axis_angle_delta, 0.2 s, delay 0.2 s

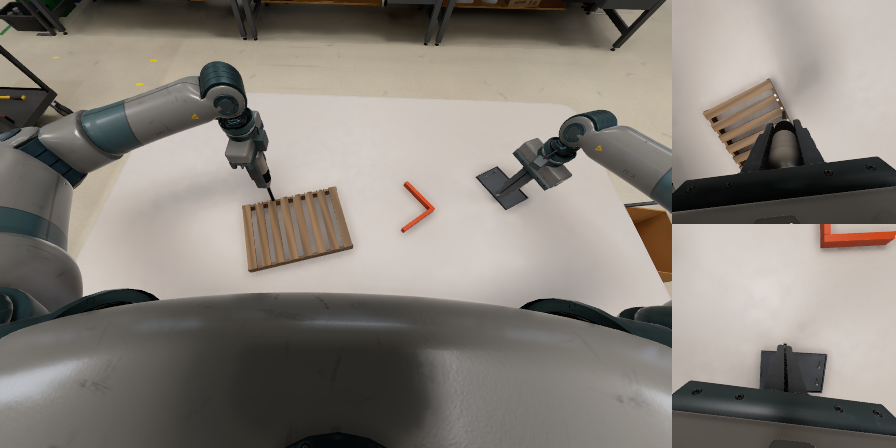R 537 -512 55, 0 9 -100, 91 41 4, 2. L 506 210 156, 0 1 -100, 100 -4 0, 36. Base. Camera 115 0 709, 42 1 -91, 2 -100 0

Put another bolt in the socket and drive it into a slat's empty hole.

right position: -0.6 11.2 0.3; rotation: 0.94 0.03 -0.34 12.0; gripper: 0.4
left position: -0.1 0.0 -0.3; rotation: -0.94 0.33 -0.12 0.4; gripper: 0.0
base: 0.0 0.0 0.0
